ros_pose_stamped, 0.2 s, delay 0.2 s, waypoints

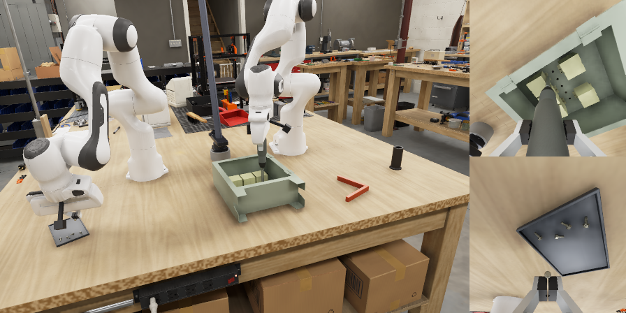R 420 -596 57, -30 9 -95, -15 -99 -4, 2. L 382 73 183, 0 1 -100, 86 -51 -1, 37. Camera 1412 -333 582, -89 26 -37, 30 95 -5
right_pose: {position: {x: 0.4197, y: -0.5961, z: 0.0574}, orientation: {x: -0.985, y: 0.070, z: 0.155, w: 0.033}}
right_gripper: {position: 0.0016}
left_pose: {position: {x: 0.3817, y: 0.0729, z: 0.1829}, orientation: {x: -0.868, y: -0.496, z: 0.000, w: 0.004}}
left_gripper: {position: 0.0367}

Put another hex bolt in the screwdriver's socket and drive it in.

right_pose: {position: {x: 0.4996, y: -0.5482, z: 0.0684}, orientation: {x: -0.990, y: -0.076, z: 0.097, w: 0.063}}
right_gripper: {position: 0.0002}
left_pose: {position: {x: 0.3816, y: 0.0734, z: 0.1796}, orientation: {x: -0.868, y: -0.497, z: 0.000, w: -0.002}}
left_gripper: {position: 0.0271}
